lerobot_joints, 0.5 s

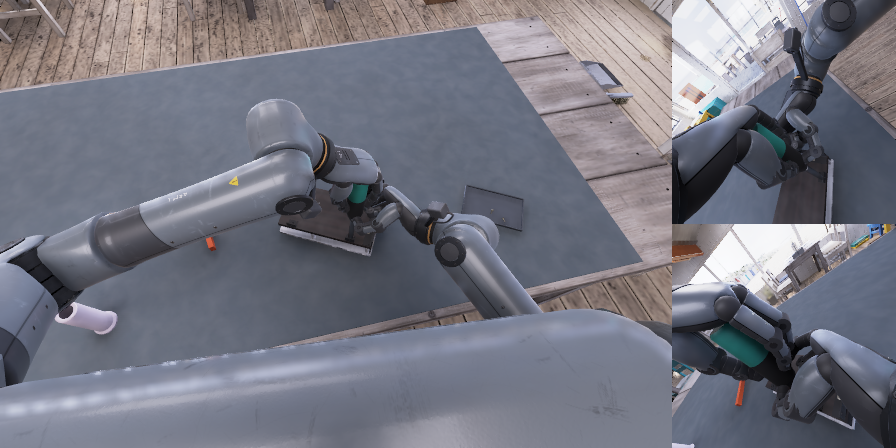R joints -27 29 -19 133 54 -38 46, 402 -74 160, 2 94 -34, 98 -10 -20, 14, tips 16 26 107, 26 66 109, 6 45 63, -14 42 56. L joints 38 36 -59 127 48 -67 10, 400 -80 204, 0 -2 -100, -26 97 -2, 25, tips 19 -27 123, 25 -68 125, 6 -68 124, -14 -61 121. Torso joints 715. Base. Camera 111 -8 690, 45 -6 -89, -13 -99 0
{"right_j1.pos": -27.1, "right_j2.pos": 28.6, "right_j3.pos": -19.5, "right_j4.pos": 132.6, "right_j5.pos": 53.9, "right_j6.pos": -37.6, "right_j7.pos": 46.4, "right_grip.pos": 14, "right_thumb_x.pos": 16.5, "right_thumb_y.pos": 25.6, "right_thumb_z.pos": 106.6, "right_index_x.pos": 25.7, "right_index_y.pos": 66.1, "right_index_z.pos": 109.1, "right_middle_x.pos": 5.6, "right_middle_y.pos": 45.3, "right_middle_z.pos": 63.2, "right_ring_x.pos": -13.5, "right_ring_y.pos": 42.5, "right_ring_z.pos": 56.3, "left_j1.pos": 38.5, "left_j2.pos": 35.9, "left_j3.pos": -59.2, "left_j4.pos": 127.0, "left_j5.pos": 47.6, "left_j6.pos": -67.5, "left_j7.pos": 9.6, "left_grip.pos": 26, "left_thumb_x.pos": 18.5, "left_thumb_y.pos": -27.1, "left_thumb_z.pos": 123.4, "left_index_x.pos": 25.4, "left_index_y.pos": -67.9, "left_index_z.pos": 124.6, "left_middle_x.pos": 5.6, "left_middle_y.pos": -68.3, "left_middle_z.pos": 124.2, "left_ring_x.pos": -13.9, "left_ring_y.pos": -61.4, "left_ring_z.pos": 121.3, "t1.pos": 715.2, "forward.pos": 0.0, "left.pos": 0.0, "turn_left.pos": 0.0}

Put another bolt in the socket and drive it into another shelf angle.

{"right_j1.pos": -26.1, "right_j2.pos": 31.9, "right_j3.pos": -20.8, "right_j4.pos": 132.4, "right_j5.pos": 53.7, "right_j6.pos": -35.0, "right_j7.pos": 48.8, "right_grip.pos": 0, "right_thumb_x.pos": 21.2, "right_thumb_y.pos": 47.3, "right_thumb_z.pos": 97.9, "right_index_x.pos": 23.7, "right_index_y.pos": 43.8, "right_index_z.pos": 95.2, "right_middle_x.pos": 5.6, "right_middle_y.pos": 45.4, "right_middle_z.pos": 63.3, "right_ring_x.pos": -13.4, "right_ring_y.pos": 42.4, "right_ring_z.pos": 56.4, "left_j1.pos": 38.3, "left_j2.pos": 35.8, "left_j3.pos": -59.7, "left_j4.pos": 126.2, "left_j5.pos": 47.7, "left_j6.pos": -67.1, "left_j7.pos": 9.0, "left_grip.pos": 10, "left_thumb_x.pos": 21.0, "left_thumb_y.pos": -64.0, "left_thumb_z.pos": 107.4, "left_index_x.pos": 23.4, "left_index_y.pos": -43.0, "left_index_z.pos": 115.6, "left_middle_x.pos": 4.6, "left_middle_y.pos": -53.4, "left_middle_z.pos": 119.1, "left_ring_x.pos": -13.9, "left_ring_y.pos": -61.3, "left_ring_z.pos": 121.3, "t1.pos": 714.3, "forward.pos": 0.0, "left.pos": -0.1, "turn_left.pos": 0.0}
